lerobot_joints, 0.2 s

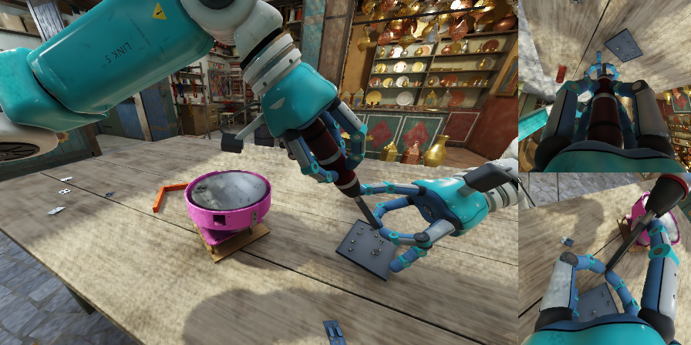R joints 29 50 -37 101 108 -63 34, 398 -146 124, -10 84 -54, 99 0 -17, 6, tips 0 -10 111, 75 0 122, 0 10 111, -75 0 122. L joints 62 25 -50 110 -111 74 143, 392 -61 236, 8 -61 -79, 56 68 -47, 22, tips 0 18 123, 18 0 122, 0 -18 122, -18 0 122. Torso joints 457. Base. Head 7 25. Camera 168 12 323, 90 11 -42, 13 -99 0
{"right_j1.pos": 29.5, "right_j2.pos": 50.0, "right_j3.pos": -37.5, "right_j4.pos": 101.4, "right_j5.pos": 108.2, "right_j6.pos": -63.0, "right_j7.pos": 33.7, "right_grip.pos": 5, "right_thumb_x.pos": 0.0, "right_thumb_y.pos": -9.6, "right_thumb_z.pos": 110.7, "right_index_x.pos": 75.4, "right_index_y.pos": 0.0, "right_index_z.pos": 121.9, "right_middle_x.pos": 0.0, "right_middle_y.pos": 10.3, "right_middle_z.pos": 110.6, "right_ring_x.pos": -75.1, "right_ring_y.pos": 0.0, "right_ring_z.pos": 121.9, "left_j1.pos": 62.3, "left_j2.pos": 25.0, "left_j3.pos": -50.4, "left_j4.pos": 110.0, "left_j5.pos": -111.0, "left_j6.pos": 74.5, "left_j7.pos": 142.8, "left_grip.pos": 18, "left_thumb_x.pos": 0.0, "left_thumb_y.pos": 17.8, "left_thumb_z.pos": 122.6, "left_index_x.pos": 17.8, "left_index_y.pos": 0.0, "left_index_z.pos": 122.0, "left_middle_x.pos": 0.0, "left_middle_y.pos": -18.1, "left_middle_z.pos": 122.3, "left_ring_x.pos": -18.1, "left_ring_y.pos": 0.0, "left_ring_z.pos": 122.3, "t1.pos": 457.2, "forward.pos": 0.0, "left.pos": 0.0, "turn_left.pos": 0.0, "pan.pos": 7.3, "tilt.pos": 25.0}

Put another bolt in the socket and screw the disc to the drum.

{"right_j1.pos": 29.3, "right_j2.pos": 50.3, "right_j3.pos": -37.2, "right_j4.pos": 101.3, "right_j5.pos": 108.5, "right_j6.pos": -63.3, "right_j7.pos": 33.3, "right_grip.pos": 6, "right_thumb_x.pos": 0.0, "right_thumb_y.pos": -9.5, "right_thumb_z.pos": 110.6, "right_index_x.pos": 83.4, "right_index_y.pos": 0.0, "right_index_z.pos": 117.9, "right_middle_x.pos": 0.0, "right_middle_y.pos": 11.1, "right_middle_z.pos": 110.6, "right_ring_x.pos": -83.1, "right_ring_y.pos": 0.0, "right_ring_z.pos": 117.9, "left_j1.pos": 62.3, "left_j2.pos": 25.0, "left_j3.pos": -50.3, "left_j4.pos": 110.1, "left_j5.pos": -111.0, "left_j6.pos": 74.5, "left_j7.pos": 142.9, "left_grip.pos": 6, "left_thumb_x.pos": 0.0, "left_thumb_y.pos": -5.3, "left_thumb_z.pos": 108.6, "left_index_x.pos": -15.1, "left_index_y.pos": -5.0, "left_index_z.pos": 97.1, "left_middle_x.pos": -1.0, "left_middle_y.pos": 16.8, "left_middle_z.pos": 95.3, "left_ring_x.pos": 15.9, "left_ring_y.pos": -5.0, "left_ring_z.pos": 98.3, "t1.pos": 457.3, "forward.pos": -0.2, "left.pos": 0.0, "turn_left.pos": 0.0, "pan.pos": 7.2, "tilt.pos": 25.0}
